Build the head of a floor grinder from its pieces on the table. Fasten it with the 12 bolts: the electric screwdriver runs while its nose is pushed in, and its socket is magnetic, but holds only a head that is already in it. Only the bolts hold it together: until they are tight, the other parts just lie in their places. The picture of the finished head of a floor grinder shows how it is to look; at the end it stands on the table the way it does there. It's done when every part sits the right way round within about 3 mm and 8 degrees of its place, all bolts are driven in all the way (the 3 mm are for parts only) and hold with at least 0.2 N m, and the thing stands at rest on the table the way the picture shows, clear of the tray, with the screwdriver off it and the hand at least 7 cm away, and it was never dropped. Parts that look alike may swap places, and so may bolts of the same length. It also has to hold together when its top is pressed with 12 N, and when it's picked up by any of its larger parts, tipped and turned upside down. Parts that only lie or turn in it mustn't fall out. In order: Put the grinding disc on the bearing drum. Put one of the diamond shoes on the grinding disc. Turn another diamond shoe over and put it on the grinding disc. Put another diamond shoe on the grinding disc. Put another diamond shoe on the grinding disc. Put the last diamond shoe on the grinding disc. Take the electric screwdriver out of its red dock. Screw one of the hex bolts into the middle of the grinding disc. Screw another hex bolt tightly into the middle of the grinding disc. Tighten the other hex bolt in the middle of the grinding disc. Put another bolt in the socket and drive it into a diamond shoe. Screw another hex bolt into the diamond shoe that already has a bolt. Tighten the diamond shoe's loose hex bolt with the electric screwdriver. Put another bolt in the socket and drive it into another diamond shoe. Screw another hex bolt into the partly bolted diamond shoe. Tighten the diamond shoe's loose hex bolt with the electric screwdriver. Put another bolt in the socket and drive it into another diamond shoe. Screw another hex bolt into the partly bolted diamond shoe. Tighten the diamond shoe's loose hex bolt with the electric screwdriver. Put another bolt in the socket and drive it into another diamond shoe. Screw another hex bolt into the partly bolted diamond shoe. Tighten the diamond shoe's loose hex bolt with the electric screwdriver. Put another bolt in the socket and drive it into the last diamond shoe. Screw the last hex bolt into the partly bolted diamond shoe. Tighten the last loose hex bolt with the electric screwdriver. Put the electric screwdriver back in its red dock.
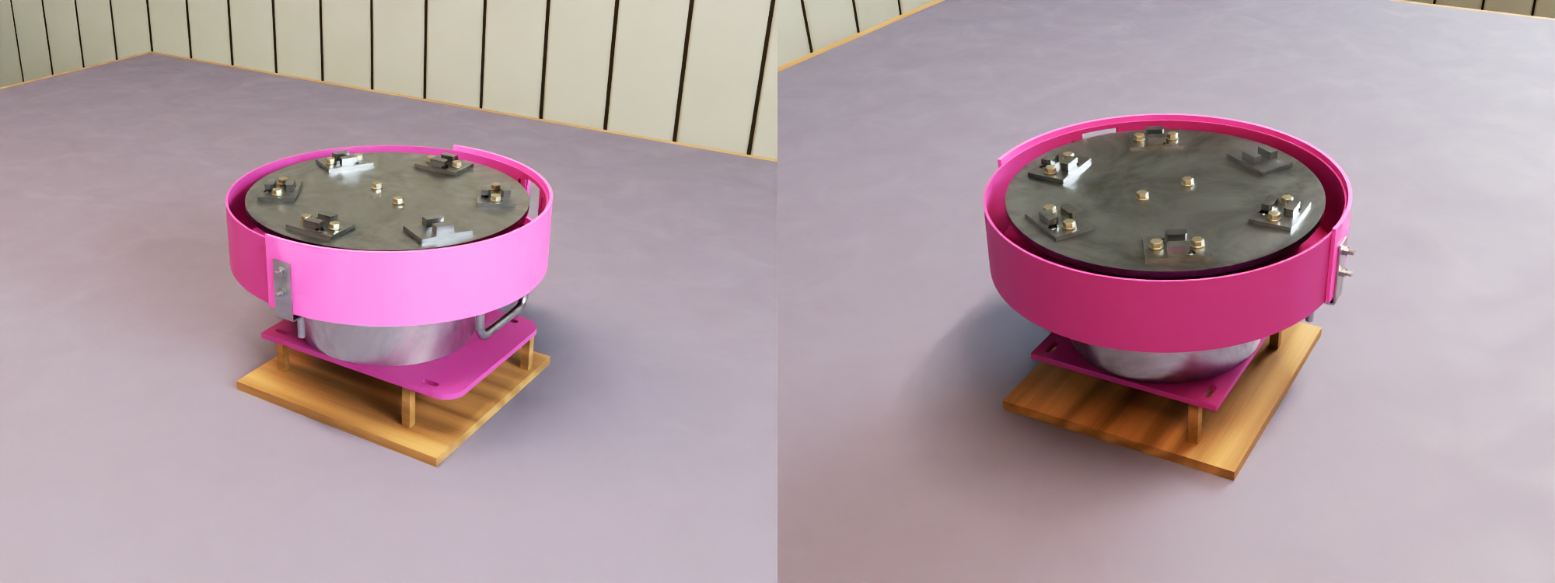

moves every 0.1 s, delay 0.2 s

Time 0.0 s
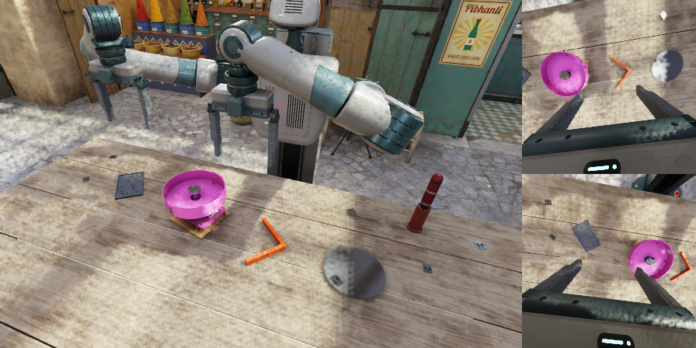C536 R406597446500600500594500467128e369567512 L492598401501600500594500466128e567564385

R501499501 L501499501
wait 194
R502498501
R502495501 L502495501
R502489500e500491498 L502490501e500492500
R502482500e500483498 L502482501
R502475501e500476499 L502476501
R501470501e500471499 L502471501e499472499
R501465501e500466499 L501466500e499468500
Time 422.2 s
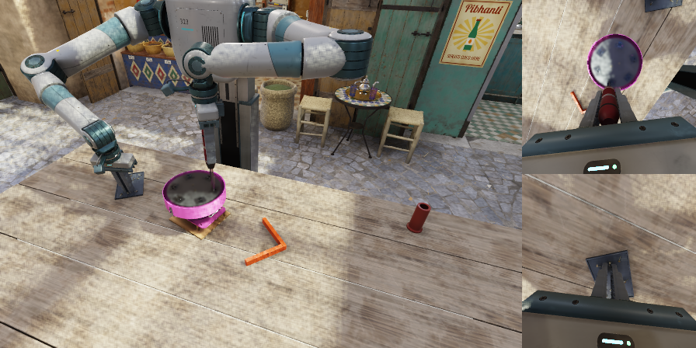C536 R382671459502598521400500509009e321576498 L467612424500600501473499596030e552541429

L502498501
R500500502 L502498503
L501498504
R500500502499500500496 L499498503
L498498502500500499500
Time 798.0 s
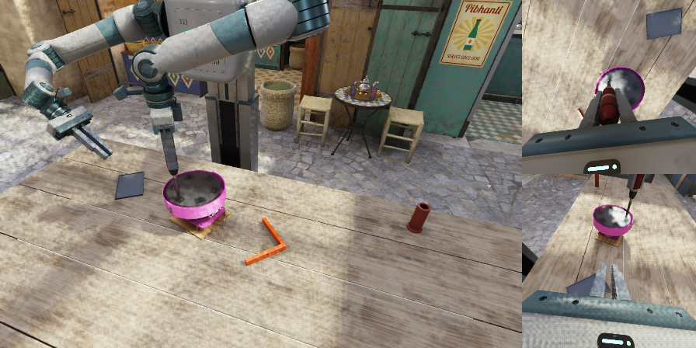C536 R376628454569569476467501406013e295573548 L443611416500600501474499597029e525518424

R451462540513500539500 L565496501501506500500
R453463538513500537500 L568498501500506499500e560505522
R459467533511500532500 L568500502500506499500
R468474527509500525500 L568500503500506499500
R478482519506500517500 L568501504500506500500e558512531
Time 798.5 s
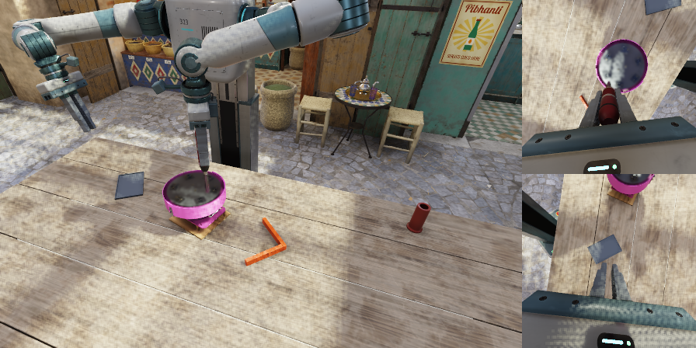C536 R358613471524597491466500406013e292555546 L467608416499600501482499598029e548518431

R489490511 L567502503500506500500
L567502503500506500500
L567502503501506499500
L567501503500506499500e548517540
L567501502500506499500
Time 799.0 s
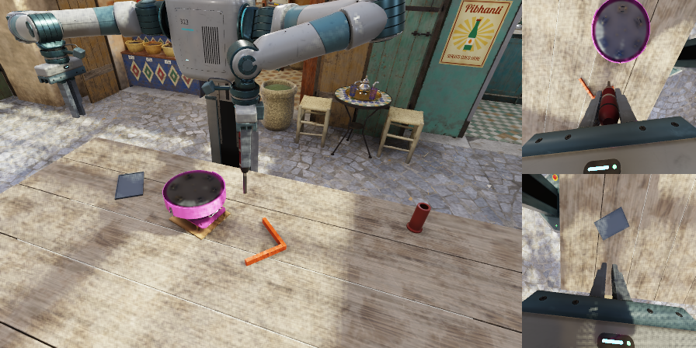C536 R349606478501600499466500406013e292549542 L494609416499600501491499600029e573523444

L567500502500506499500
L567501503500506499500
L567501502500506499500
L566501503500506500500
L566501503500506500500
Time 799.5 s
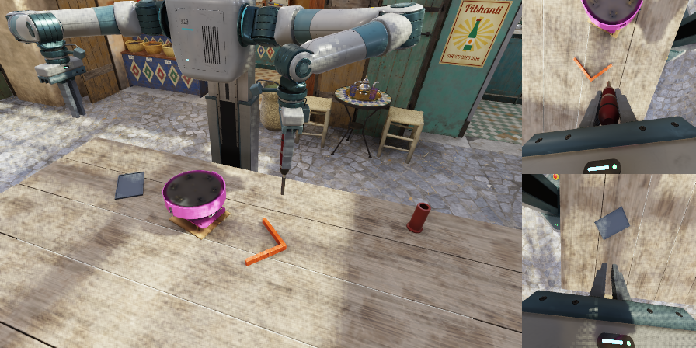C536 R349606478501600500466500406013e292549541 L522610416500600501499499600029e593531461

L567501502500506499500
L567501502500506499500
L568501502500506499500
L568501503500506499500
L567501502500506499500e512520531
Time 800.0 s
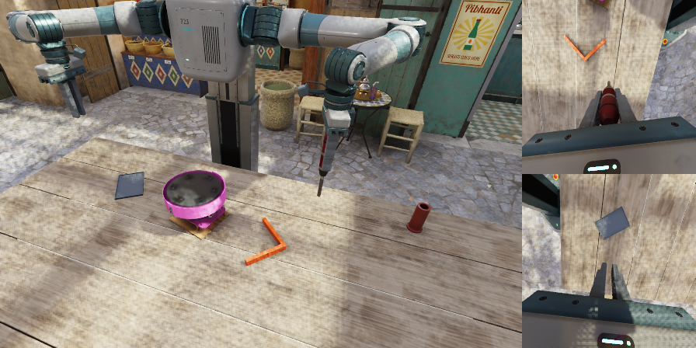C536 R349606478501600500466500406013e292549541 L552612416499600502509498600029e607543483

Re501499498 L566501502500506499500
L566501502500506499500e507518524
Re501497498 L566500502499506499500
L566501503499506499500e504516518
L566499502499506499500
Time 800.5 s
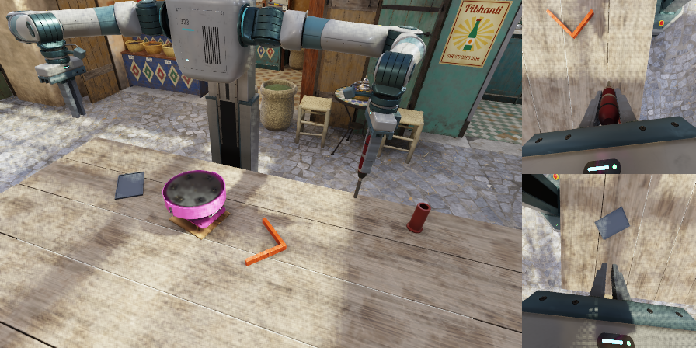C536 R349606478501600500466500406013e292549541 L577613416499600502517498599029e611549493

L566500502500506499500
L566500502500506499500
L567500501500506499500e500502501
L565500501500506499500
L561500501500505499500
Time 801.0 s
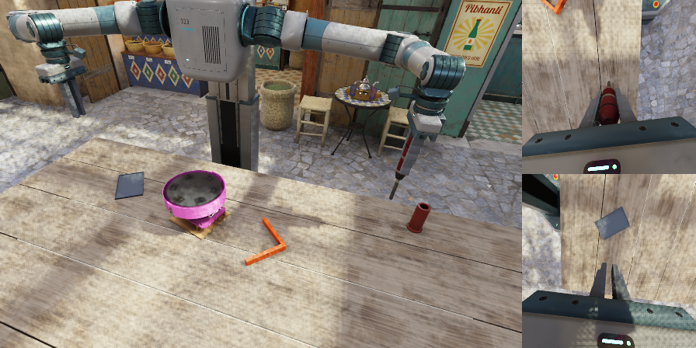C536 R349606478501600500466500406013e292549541 L607614416499600502526499596029e613553500

L552499501499504498500
L539498501499503498500
L525498501
L513497500500502499500
hold
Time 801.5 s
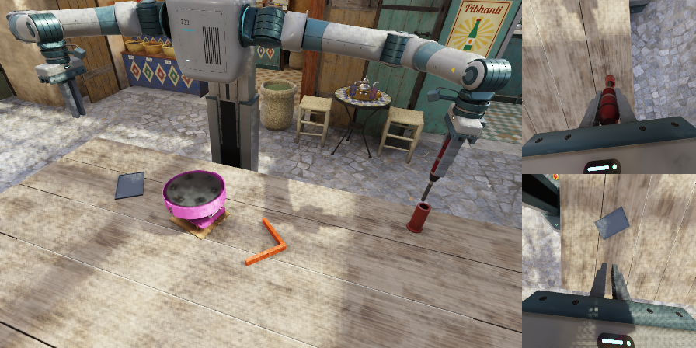C536 R349606478501600500466500406013e292549541 L629615416499600501532499595029e612552499

hold
hold
hold
hold
hold
hold
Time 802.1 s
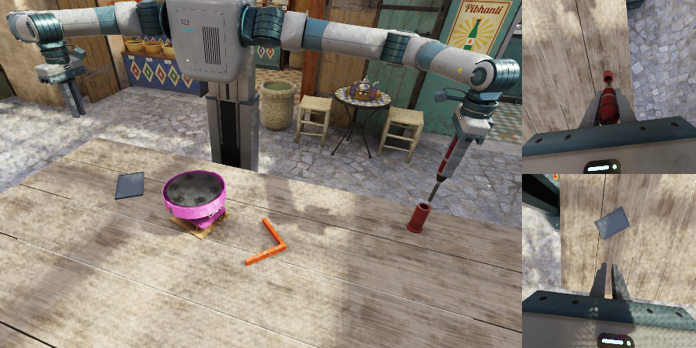C536 R349606478501600500466500406013e292549541 L632615416499600502534499594029e612552498

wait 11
L497500502
L496504502
L494513503
L495521503
L496530503e500505501
Re501499498 L497535502
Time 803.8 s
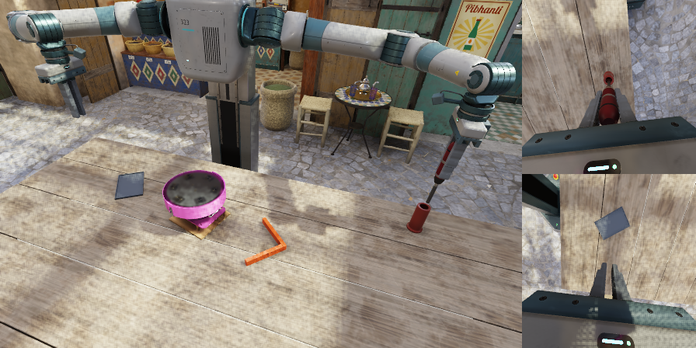C536 R349606478501600500466500406013e292549541 L630618416500600502534499594029e612552498

L498535501499500500500e499503497
L499531501
L499526502
L499520502e499496495
L499512502
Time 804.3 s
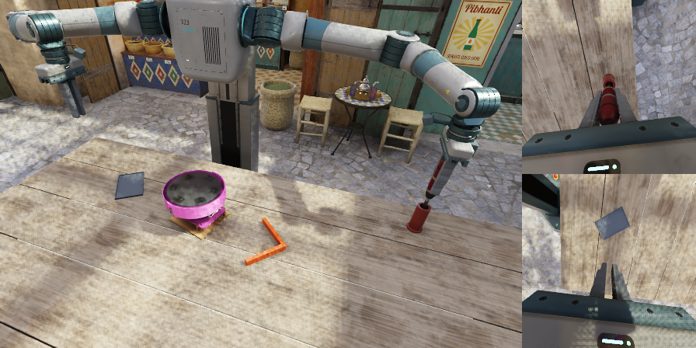C536 R349606478501600500466500406013e292549541 L630634416500600501534499594029e612553498

L499507502
hold
hold
L499498501
hold
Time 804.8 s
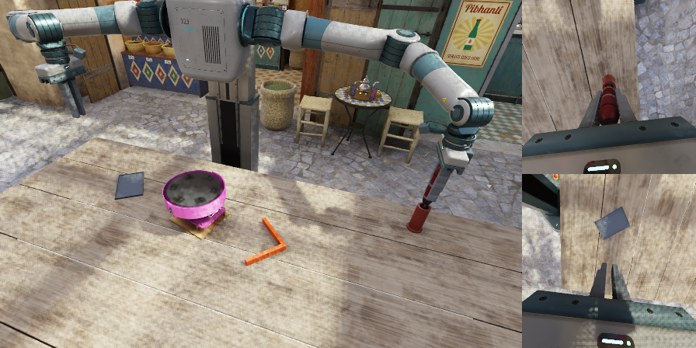C536 R349606478501600500466500406013e292549541 L630638416500600501534499594029e612552497

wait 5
L499498501
L499499501
L499500501
L500502502e499494495
L500503502
L500504502
L499504501
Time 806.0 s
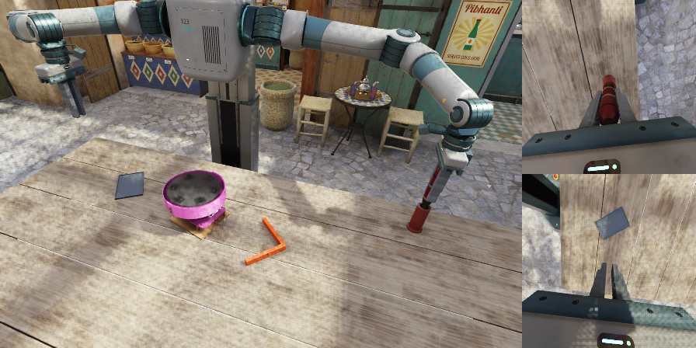C536 R349606478501600500466500406013e292548541 L630639416499600501534499594029e612552497

L499504501
L499503501
L499503501
L500504501
L499504502
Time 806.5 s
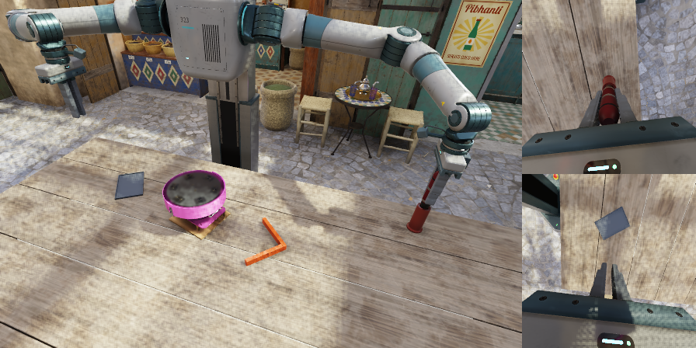C536 R349606478501600500466500406013e292548542 L630641416499600501534499594029e611550496

L499504502
L499503501
hold
L499501500
hold
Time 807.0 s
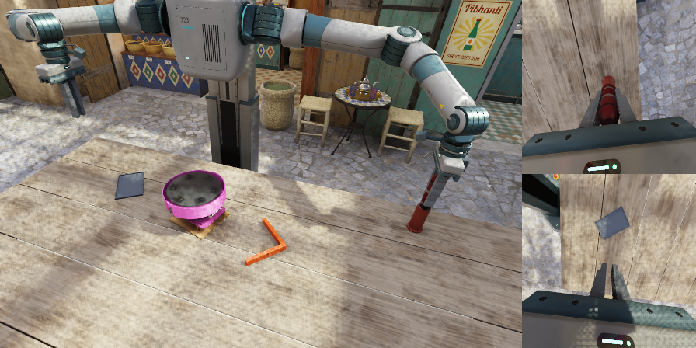C536 R349606478501600500466500406013e292548541 L630644416500600501534499594029e611550495

L499498501
hold
hold
L499498500
hold
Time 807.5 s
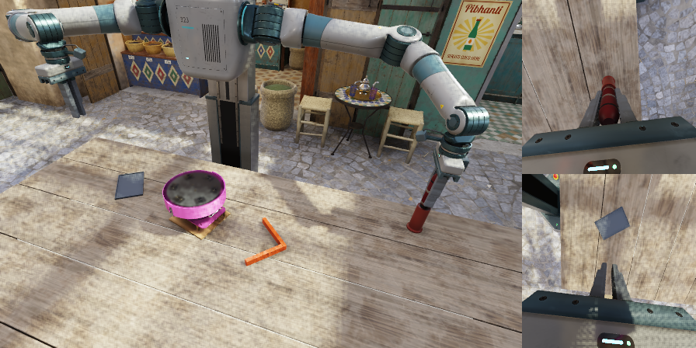C536 R349606478501600500466500406013e292548541 L630644416500600502534499594029e611550495

hold
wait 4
L498498500499500500509
hold
L499498500499500500521
L499495500
